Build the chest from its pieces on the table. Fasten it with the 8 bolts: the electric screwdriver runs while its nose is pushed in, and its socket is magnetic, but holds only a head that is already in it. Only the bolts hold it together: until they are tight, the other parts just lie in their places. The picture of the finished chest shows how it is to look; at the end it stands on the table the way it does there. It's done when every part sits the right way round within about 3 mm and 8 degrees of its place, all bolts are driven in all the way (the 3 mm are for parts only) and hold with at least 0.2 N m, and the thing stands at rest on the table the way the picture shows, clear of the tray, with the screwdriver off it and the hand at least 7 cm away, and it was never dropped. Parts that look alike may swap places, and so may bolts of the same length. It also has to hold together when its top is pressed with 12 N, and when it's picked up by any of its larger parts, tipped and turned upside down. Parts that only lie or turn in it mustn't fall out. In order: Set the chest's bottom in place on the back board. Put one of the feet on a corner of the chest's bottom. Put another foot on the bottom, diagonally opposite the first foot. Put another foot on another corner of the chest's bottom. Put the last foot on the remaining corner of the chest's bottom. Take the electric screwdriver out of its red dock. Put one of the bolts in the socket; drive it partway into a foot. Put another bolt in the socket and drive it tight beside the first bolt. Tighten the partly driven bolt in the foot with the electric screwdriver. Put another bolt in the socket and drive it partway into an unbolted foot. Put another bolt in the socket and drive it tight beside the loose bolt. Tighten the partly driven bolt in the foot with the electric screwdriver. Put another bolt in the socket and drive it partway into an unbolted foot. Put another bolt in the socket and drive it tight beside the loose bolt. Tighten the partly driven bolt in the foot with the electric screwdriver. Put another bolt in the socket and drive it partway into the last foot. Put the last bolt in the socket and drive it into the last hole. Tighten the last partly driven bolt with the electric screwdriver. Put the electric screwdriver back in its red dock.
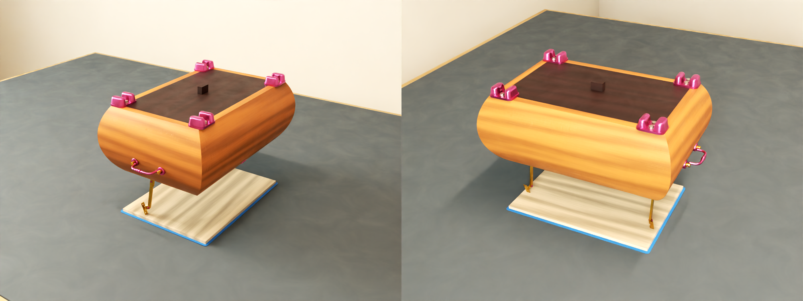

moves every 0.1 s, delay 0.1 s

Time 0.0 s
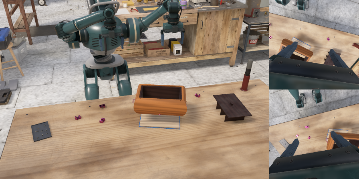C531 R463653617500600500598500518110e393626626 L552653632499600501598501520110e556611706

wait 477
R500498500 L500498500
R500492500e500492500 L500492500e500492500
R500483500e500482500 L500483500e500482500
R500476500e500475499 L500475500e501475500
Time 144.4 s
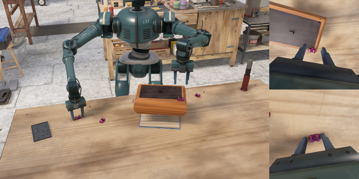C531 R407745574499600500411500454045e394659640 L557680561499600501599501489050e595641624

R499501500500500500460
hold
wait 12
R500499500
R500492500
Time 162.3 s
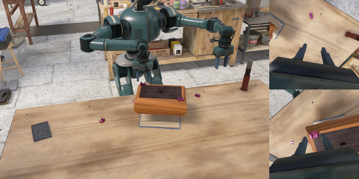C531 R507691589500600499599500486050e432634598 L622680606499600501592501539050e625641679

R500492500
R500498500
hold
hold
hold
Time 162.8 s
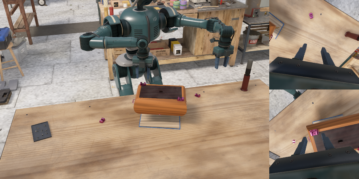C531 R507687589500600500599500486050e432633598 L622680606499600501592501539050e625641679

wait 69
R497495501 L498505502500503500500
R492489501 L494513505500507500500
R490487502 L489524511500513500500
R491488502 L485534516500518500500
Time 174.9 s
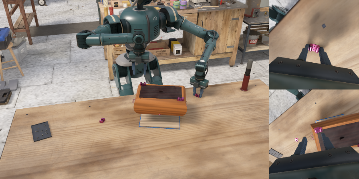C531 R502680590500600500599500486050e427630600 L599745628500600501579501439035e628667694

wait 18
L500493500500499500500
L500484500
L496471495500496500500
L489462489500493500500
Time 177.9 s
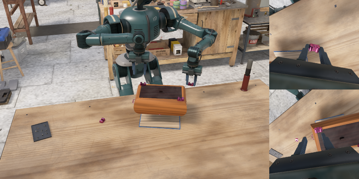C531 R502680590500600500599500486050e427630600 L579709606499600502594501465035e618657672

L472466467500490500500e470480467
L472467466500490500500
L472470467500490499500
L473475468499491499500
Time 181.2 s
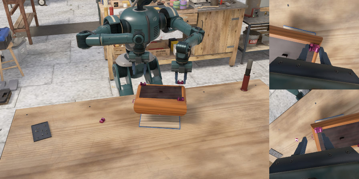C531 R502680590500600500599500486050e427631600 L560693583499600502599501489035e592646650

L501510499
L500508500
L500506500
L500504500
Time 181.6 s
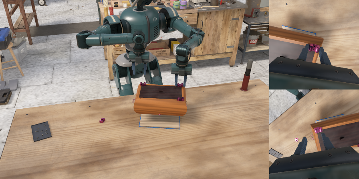C531 R502680590500600500599500486050e427631600 L560697582499600502599501489035e592648650

L500502500
L500501500
L500501500
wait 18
L500501500500500500514
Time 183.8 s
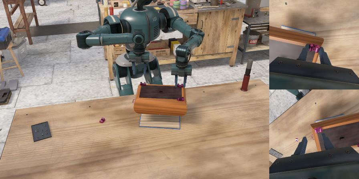C531 R502680590500600500599500486050e427631600 L560698582500600502599501489035e592649650

L500500500500500500507
L500500499500500500512
L499499499
L499498499
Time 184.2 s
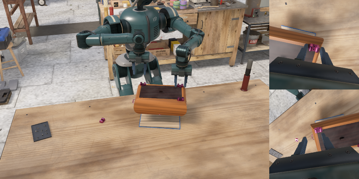C531 R502680590500600500599500486050e427631600 L560698582499600502599501489042e592649650

L500494500
L501489500500500500507
L501482500
L500478500
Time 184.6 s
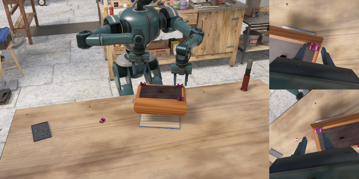C531 R502680590500600500599500486050e427631600 L560694582500600502599501489049e592648650

L499480500e500486499
Re500498500 L500484500
L501491500
L500496500
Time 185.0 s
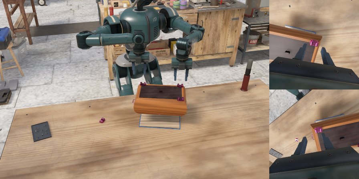C531 R502680590500600500599500486050e427631600 L560686582500600502599501489049e591642649

hold
hold
hold
hold
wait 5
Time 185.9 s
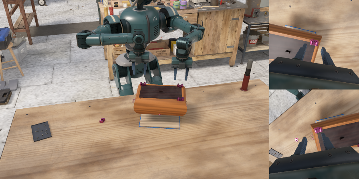C531 R502680590500600500599500486050e427630600 L560686582499600502599501489049e591641649

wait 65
R499501499500501500500 L502500501
R493505497500506500500 L508499504
R485511495500512500500 L516497508
R475517490500520500500 L526495514
R467522486500526500500 L534493518
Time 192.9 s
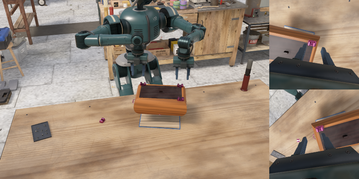C531 R499683589500600499597500478050e424632601 L563686584500600502599501489049e595642651

R462524483500531500500 L540493521
R460525482500533500500 L541493522
R460527482500533501500 L540493522
R460529482500533501500 L535493520500500500500
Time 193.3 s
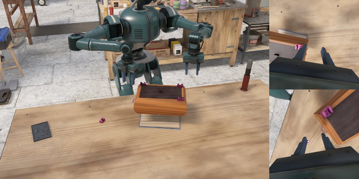C531 R484692582500600500579500439050e412637607 L579683592500600501599501489049e608642660

R459529482500533500500 L525495514
R458530482499533500500 L515497508
R459532483499533500500 L508499504
R462534483500533500500 L504499502
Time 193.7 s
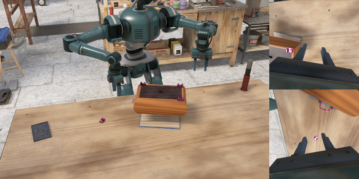C531 R466705574500600500541500409050e403641614 L590680599499600501599501489049e616642667

R464536484500533500500 L503500501
R467538486500532500500 L501500501
R472539489500531500500
R479537492499528500500e502504498
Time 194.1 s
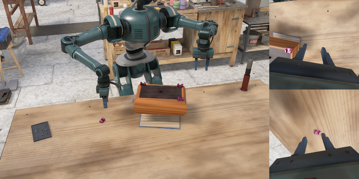C531 R450720568500600500494500400050e399645618 L591680599500600501599501489049e617642668

R489528495499520501500
R496518498499512500500
R499510500500506500500
R499505500500503500500
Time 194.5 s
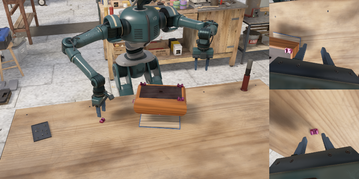C531 R445733565499600500464500407050e400646617 L591680599500600501599501489049e617642668

R501502499500502500500
hold
hold
R500500500
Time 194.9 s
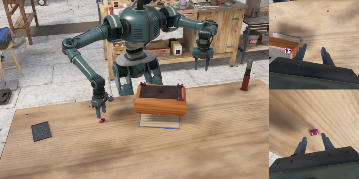C531 R444734565499600500460500408050e401647617 L591680599500600501599501489049e617642668

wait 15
R500504500
R500511500
R500517500500501500500
R499520500
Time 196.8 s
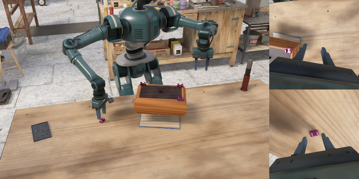C531 R444737565499600500460500408050e401648616 L591680599500600501599501489049e617642668

R499518500500501500500
R500514501500501500500
R500509501
R501507500
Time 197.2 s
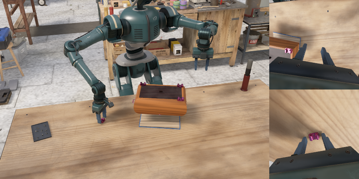C531 R444744565499600500458500409050e403650615 L591680599500600501599501489049e617642668

R501505499
R500503500
hold
R500501500500500500460
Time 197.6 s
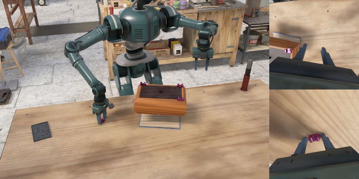C531 R445745565499600500459500409050e404651614 L591680599500600501599501489049e617642668

R500501500500500500460
R500501500500500500460
R500501500500500500490
R500501500500500500490
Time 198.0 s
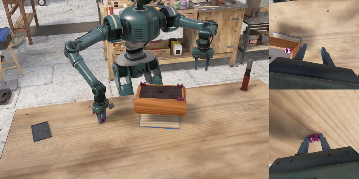C531 R445745565499600500459500409035e404651614 L591680599500600501599501489049e617642668

R500501500500500500490
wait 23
R500499500
R500492500500499500500
R501481499500495500500
R507469498500486500500
R514462497500477500500
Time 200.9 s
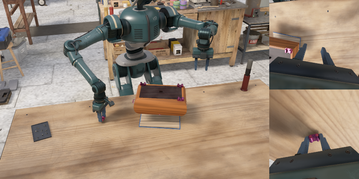C531 R445740565499600500464499407035e403650615 L591680599500600501599501489049e617642668

R522460496500472500500
R528460495501470500500
R532461493501469500500e513489487
R533462492500469500500
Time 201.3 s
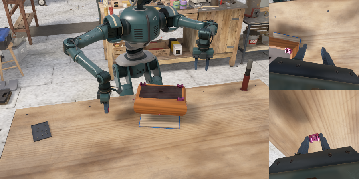C531 R455723563499600500504500400035e403646614 L591680599500600501599501489049e617642668

R534463493500469500500
R536464493500469500500
R537466492500469500500
R538467492500469500500
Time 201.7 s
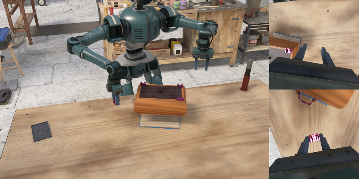C531 R470708560500600499548500412035e411642608 L591680599500600501599501489049e617642668

R538466492500469500500e529486484
R538466493500469500500
R539467493500469500500
R539473492500470500500
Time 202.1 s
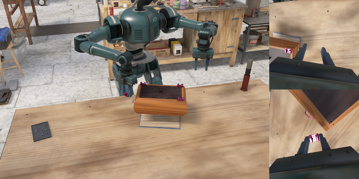C531 R487693557500600500582500442035e423637601 L591680599500600501599501489049e617643668

R538487492500472500500
R532500493500475500500
R519509496500482500500
R508511498499489499500 L500500500
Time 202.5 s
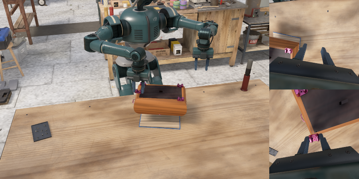C531 R501689555499600500598501478035e437634596 L591680599500600501599501489049e617643668

R502509499499494499500
R500505499500497500500
hold
R501501500
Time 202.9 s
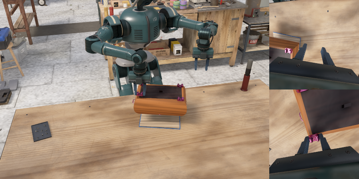C531 R502692554500600500599500486035e439636596 L591680599500600501599501489049e617643668

hold
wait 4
R500500500500499500500
hold
hold
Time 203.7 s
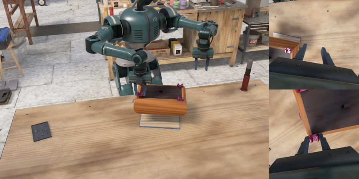C531 R503693554500600500599500486035e439636596 L591680599500600501599501489049e617643668

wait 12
R500503501
R501508501500501500500
R501511501
R501509500
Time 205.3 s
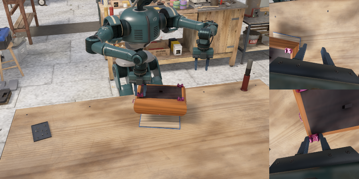C531 R503694554500600500599500486035e439637596 L591680599500600501599501489049e617643668

R500506500
R499504500
R499503500
hold
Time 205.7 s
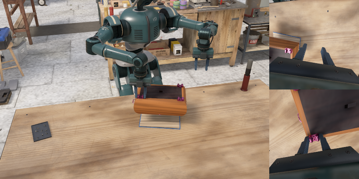C531 R503697554500600500599500486035e440638595 L591680599500600501599501489049e617643668

hold
hold
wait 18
R500500500500500500514
R500500500500500500507
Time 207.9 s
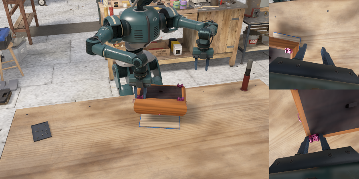C531 R503697554500600500599500486037e439638595 L591680599500600501599501489049e617643668

hold
hold
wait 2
R500500500500500500505
R500499500
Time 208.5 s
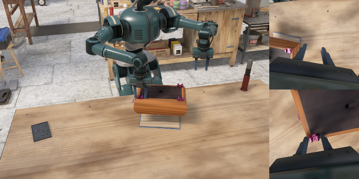C531 R503697554500600500599500486042e439638595 L591680599500600501599501489049e617643668

R500496500
R500491500
R500485499
R501478499
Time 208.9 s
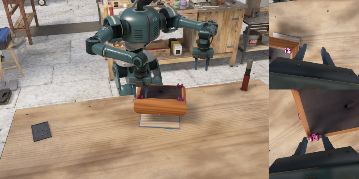C531 R503696554500600500599500486047e439637596 L591680599500600501599501489049e617643668

R501478500500500500503
R501482500
R500490501
R500495500
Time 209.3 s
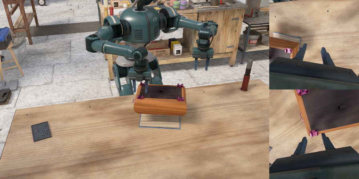C531 R503687554500600499599500486050e440634596 L591680599500600501599501489049e617643668

hold
hold
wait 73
R499498501 L503500502
R498493503 L510499505
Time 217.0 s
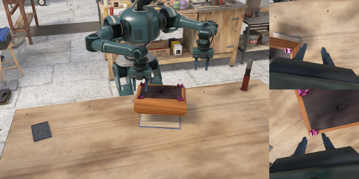C531 R503686554500600500599500486050e440634596 L591680599500600501599501489049e617643668

R497489504 L520499510500500500504
R497488505e495492502 L531499516
R498491504 L539499521
R499494503 L544497522
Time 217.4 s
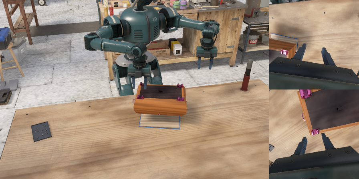C531 R502682556500600499599500486050e438632596 L599680604500600501599500489053e621643673

R499497502 L546497522
R499498501 L547496523e516496529
L547497525500500500503
R499500500 L546497524
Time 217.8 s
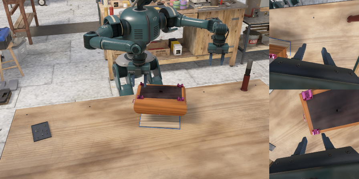C531 R501680557500600499599500486050e437630597 L618679613499600501599501489053e629643685

L546499523500500500497
L547499522
L547499523
L547498524
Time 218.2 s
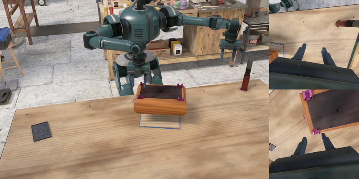C531 R501681557500600500599500486050e437630597 L638678623499600501599501489053e633642696

L547498524
L547497523
L547497523
L547498524500500500504e501492505
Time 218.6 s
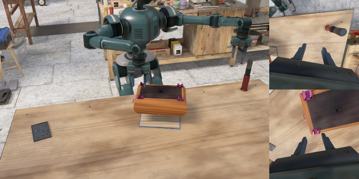C531 R501680557500600500599500486050e437630597 L658677633499600501599501489053e635641703

Re500502500 L545501523
L541506520500500499497e499496498
L532511515
L519510508
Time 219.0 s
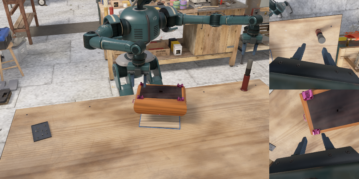C531 R501681557500600500599500486050e437631597 L677678644498600501599502489054e635640703

L509511504
L504508502
L502504501
L501502500
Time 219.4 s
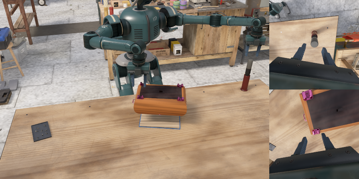C531 R501680557500600500599500486050e437630597 L682682646499600501599501488054e635640703

L500501500
hold
hold
hold
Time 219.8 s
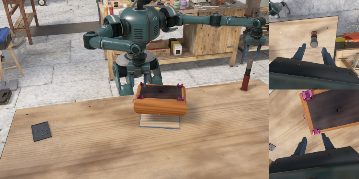C531 R501680557500600500599500486050e437631597 L682682646499600501599501488054e635640703

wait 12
L500505500
L500513500
L500522500
L501526499
L501527499
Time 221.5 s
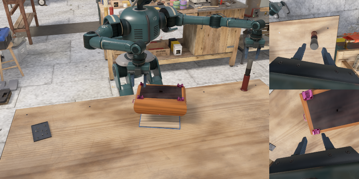C531 R501680557500600500599500486050e437631597 L682687646499600501599501489054e635643704

L500525498
L500521499
L500517500
L500516501
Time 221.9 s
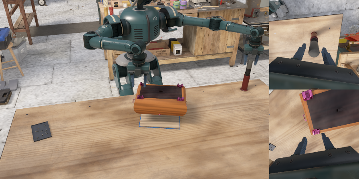C531 R501680557500600500599500486050e437631597 L683698646499600501599501488054e635647704

L499516500
L499514500
L500511500
L500508501
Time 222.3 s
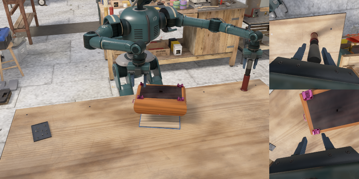C531 R501680557500600500599500486050e437631597 L682704646499600501599501488054e635650704

L500506500
L500503500
hold
hold
